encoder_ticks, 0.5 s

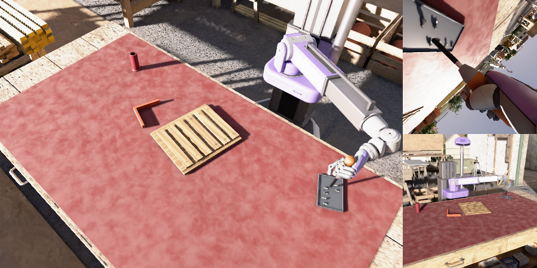R joints -54 98 225 -72 -82 -22, 642 446 163, 47 -87 -11, 81 48 -32, 0, tips 36 65 102, 19 31 74, 5 29 74, -8 26 69, -20 27 69. Torso joints 400. Base. Camera 1391 502 1092, -48 -41 -77, -64 77 0
1435,3162,225,1232,1114,1794,0,36,65,102,19,31,74,5,29,74,-8,26,69,-20,27,69,400,0,0,2048

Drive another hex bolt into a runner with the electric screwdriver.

1422,3133,210,1122,1120,1843,0,34,70,99,19,30,62,5,28,72,-9,29,52,-17,27,53,400,0,0,2048
